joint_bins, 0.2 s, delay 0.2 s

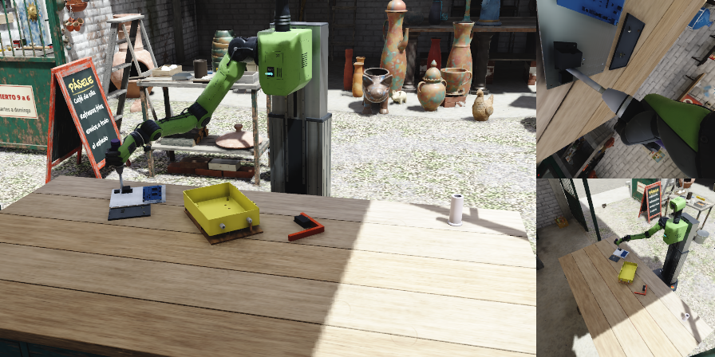R joints 12 33 84 -28 -66, 623 -489 922, 56 -82 -13, 76 57 -31, 0, tips 36 65 102, 20 35 72, 5 34 71, -9 30 67. Torso joints 717. Base. Camera 2065 973 1590, -82 -43 -37, -45 89 -3

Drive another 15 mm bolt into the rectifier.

128 128 128 128 128 0 128 128 128 128 128 128 128 128 128 128 128 128 128 128 128 128
